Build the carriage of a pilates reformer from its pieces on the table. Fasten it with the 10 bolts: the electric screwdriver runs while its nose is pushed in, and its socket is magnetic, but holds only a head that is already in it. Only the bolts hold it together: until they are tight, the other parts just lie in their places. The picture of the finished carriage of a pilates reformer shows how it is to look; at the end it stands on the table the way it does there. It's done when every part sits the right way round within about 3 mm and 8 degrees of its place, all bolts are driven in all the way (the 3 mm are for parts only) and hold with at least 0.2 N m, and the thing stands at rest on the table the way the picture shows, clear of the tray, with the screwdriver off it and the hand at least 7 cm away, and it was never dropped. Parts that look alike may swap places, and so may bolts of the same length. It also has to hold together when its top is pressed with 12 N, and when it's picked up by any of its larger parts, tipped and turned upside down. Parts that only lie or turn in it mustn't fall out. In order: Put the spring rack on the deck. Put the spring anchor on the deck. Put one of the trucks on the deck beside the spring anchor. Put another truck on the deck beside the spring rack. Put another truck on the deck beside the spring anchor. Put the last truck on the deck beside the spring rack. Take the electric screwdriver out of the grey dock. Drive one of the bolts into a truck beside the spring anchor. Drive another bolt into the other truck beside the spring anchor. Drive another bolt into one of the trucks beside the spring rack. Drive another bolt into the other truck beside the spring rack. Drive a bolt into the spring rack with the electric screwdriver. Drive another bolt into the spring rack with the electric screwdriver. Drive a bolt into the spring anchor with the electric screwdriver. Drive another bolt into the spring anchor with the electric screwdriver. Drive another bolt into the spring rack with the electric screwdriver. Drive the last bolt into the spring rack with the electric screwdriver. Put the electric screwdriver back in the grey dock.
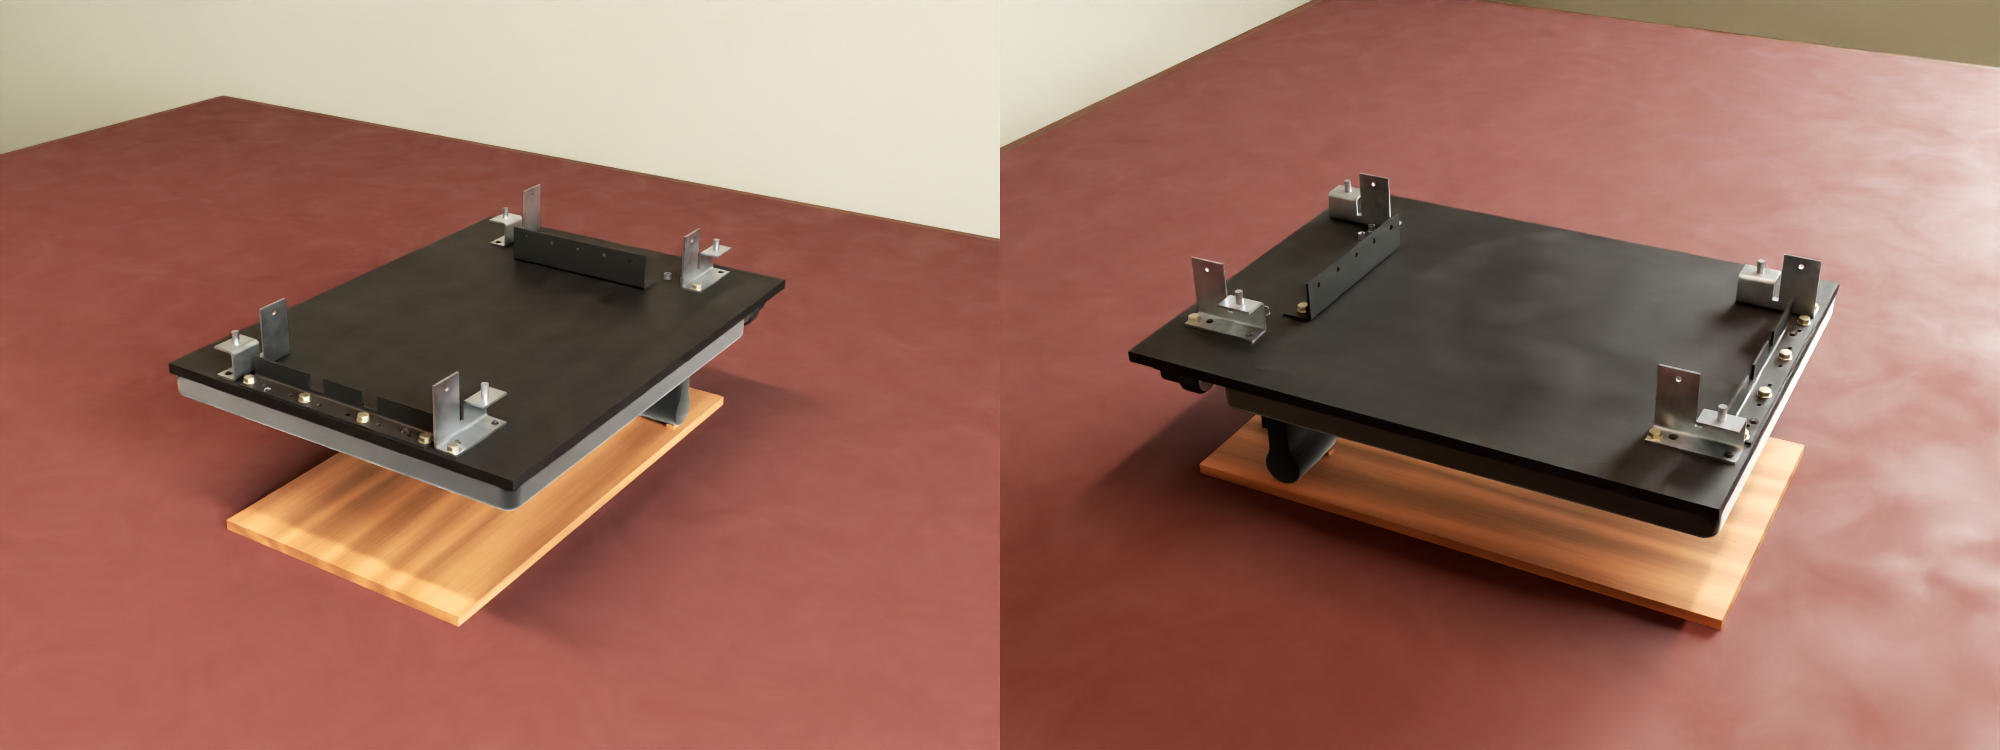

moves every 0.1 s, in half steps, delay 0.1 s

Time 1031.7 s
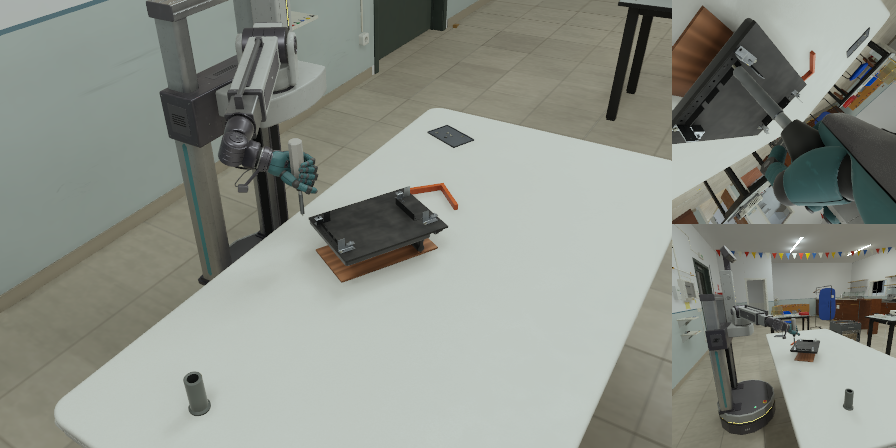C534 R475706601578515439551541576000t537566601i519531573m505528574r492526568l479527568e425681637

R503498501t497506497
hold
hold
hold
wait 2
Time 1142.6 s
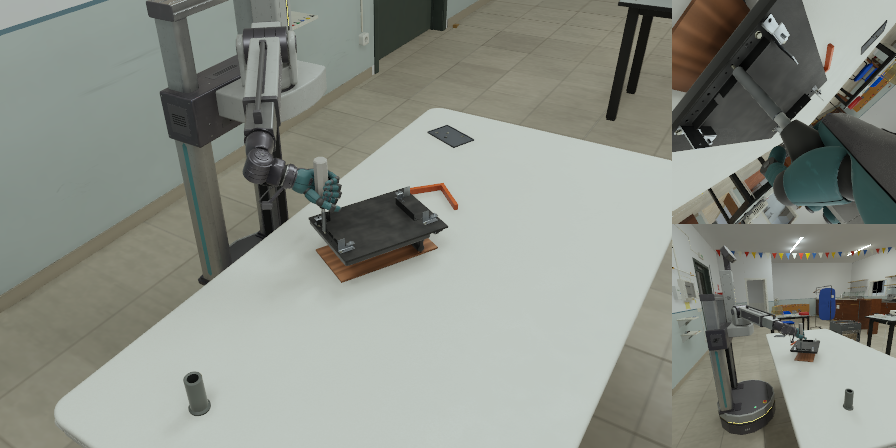C534 R489717596577517439551541576000t537565602i519531573m506529574r492526568l479527568e438689631

R500506500
R502506499
R502506499i501499493
R500508500
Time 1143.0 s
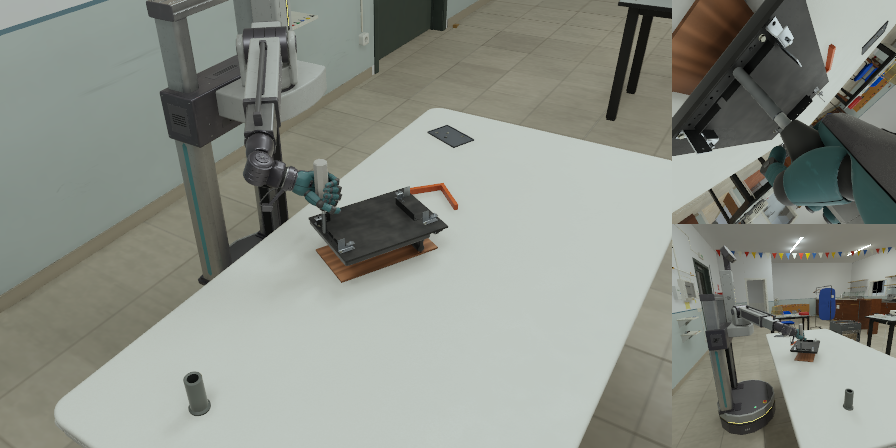C534 R489719596577517439551541576000t537565602i519531573m505529574r492526568l479527568e438690631

Rl504501485
Rr500501491
hold
R502504499
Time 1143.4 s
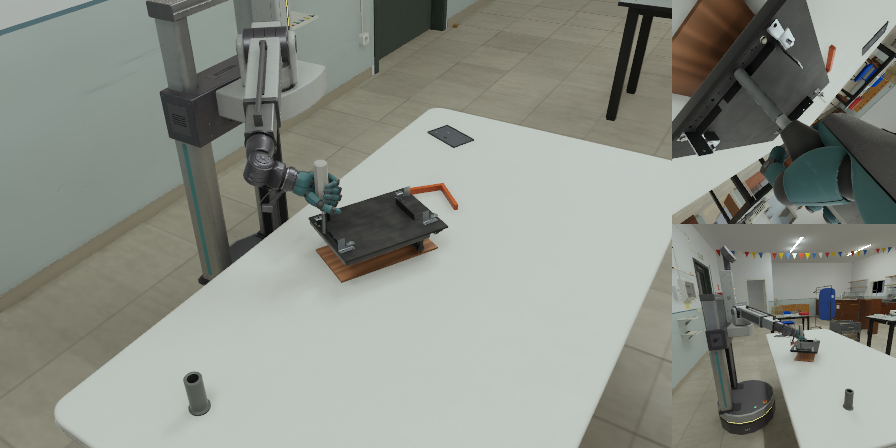C534 R489719596577518439550541576000t537565602i519531574m505529574r492526568l479527568e438691631

hold
R500506500
hold
hold
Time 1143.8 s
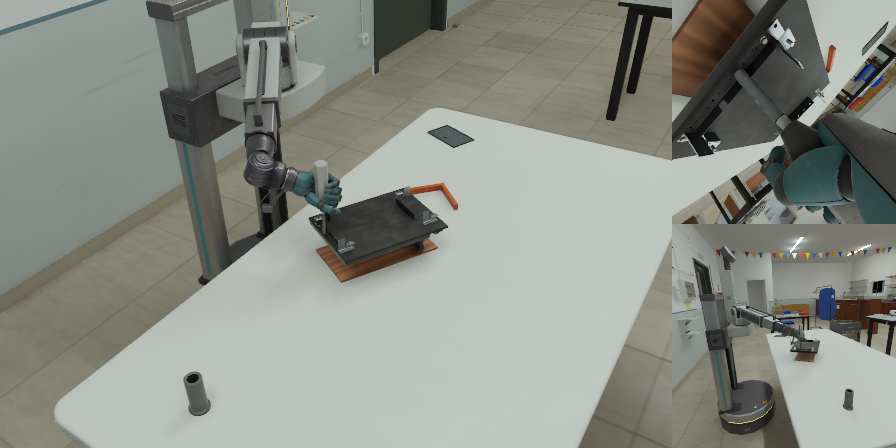C534 R489720596577518439550541576000t537565602i519531574m505529574r492526568l479527568e438691631

Rm500501498
R500506500
Rl503501485
hold
